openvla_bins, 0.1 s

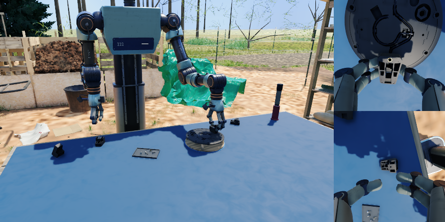R -340 56 1127, 0 95 31, -1 -31 95, 23, tips 0 -21 129, 12 19 130, -12 19 131. L 249 79 1182, 3 95 30, -48 -25 84, 31, tips 0 24 145, 12 -25 146, -12 -23 146. Base. Camera 1289, 0 -95 -32

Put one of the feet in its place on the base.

128 128 128 128 128 128 46 128 128 128 128 128 128 128 128 128 128 131 128 128 128 128 34 128 128 128 128 128 128 128 128 128 128 128 128
